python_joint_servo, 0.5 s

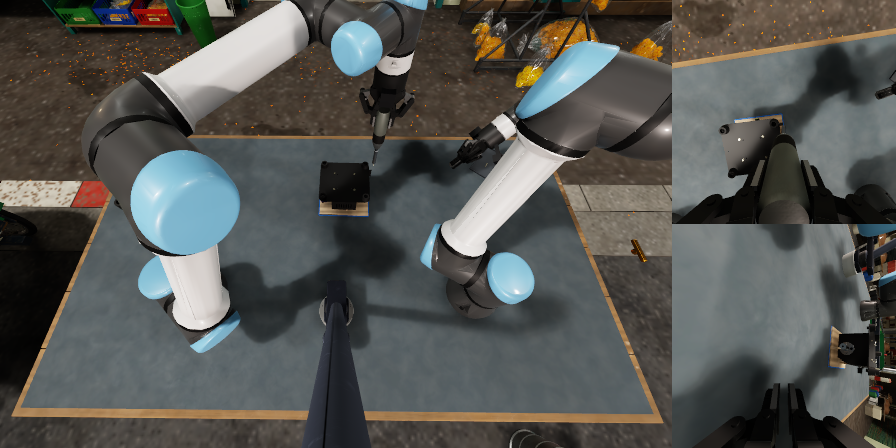R joints -32 19 109 87 66 -57, 502 -424 91, -30 66 -69, -14 68 72, 8. L joints 42 23 66 89 90 34, 456 -119 326, 1 -1 -100, -15 -99 1, 36. Camera -99 1 842, 43 0 -90, 1 -100 0
right.servo_j([-0.562, 0.333, 1.907, 1.521, 1.155, -0.993])
right.gripper.move(0.008)
left.servo_j([0.737, 0.393, 1.153, 1.552, 1.579, 0.589])
left.gripper.move(0.036)

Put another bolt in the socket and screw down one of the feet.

right.servo_j([-0.578, 0.314, 1.917, 1.642, 1.228, -1.307])
right.gripper.move(0.009)
left.servo_j([0.699, 0.335, 1.226, 1.570, 1.572, 0.240])
left.gripper.move(0.027)
